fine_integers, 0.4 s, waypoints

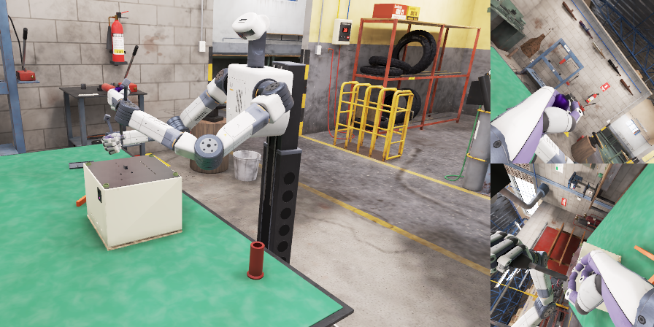R 578 -76 227, -48 82 30, 85 53 -8, 0, tips 18 40 106, 19 52 109, 7 43 68, -10 41 61, -21 40 55. L 542 -132 400, -64 -76 9, -77 63 -11, 0, tips 36 -63 103, 20 -37 69, 5 -36 69, -9 -32 65, -22 -30 62. Base. Camera 834 1456 655, -44 -84 -32, -89 45 5
57836,-7618,22695,-6969,-11087,-8227,0,1777,3976,10609,1912,5217,10874,651,4341,6838,-951,4116,6099,-2138,3998,5486,54160,-13185,39956,5690,-14235,7882,0,3551,-6347,10276,1981,-3668,6896,525,-3575,6883,-911,-3180,6464,-2166,-3000,6218,0,0,0

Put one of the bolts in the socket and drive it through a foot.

57728,-7674,23256,-6968,-11086,-8224,0,1851,4238,10488,1967,4973,10730,646,4346,6870,-956,4125,6094,-2099,4018,5538,54116,-13208,40006,5706,-14283,7872,0,3390,-6518,10197,2145,-4470,5898,495,-4577,5684,-1016,-4280,5115,-2224,-4014,4626,-2,7,0
